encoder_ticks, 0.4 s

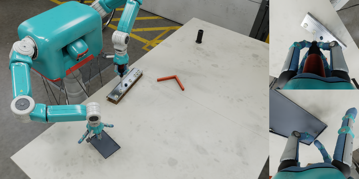R joints 63 51 -67 89 -96 83 68, 473 -243 24, -12 7 -99, -93 33 14, 5, tips 0 -9 111, 92 0 112, 0 9 111, -92 0 112. L joints 129 38 -116 112 -57 50 -103, 377 73 188, 0 -2 -100, -100 0 0, 22, tips 0 19 121, 18 0 122, 0 -17 121, -18 0 121. Torso joints 395. Base. Camera 1098 -713 1091, -45 56 -70, 78 63 0
2760,2625,1289,3061,961,2993,2824,5,0,-9,111,92,0,112,0,9,111,-92,0,112,3511,2481,727,3327,1399,2620,873,22,0,19,121,18,0,122,0,-17,121,-18,0,121,395,0,0,2048

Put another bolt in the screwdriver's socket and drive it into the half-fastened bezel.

2762,2624,1286,3054,960,3002,2870,5,0,-10,111,96,0,108,0,9,111,-96,0,108,3512,2482,728,3327,1400,2622,873,8,-1,-3,107,-13,4,100,-4,13,99,15,4,97,395,0,0,2048
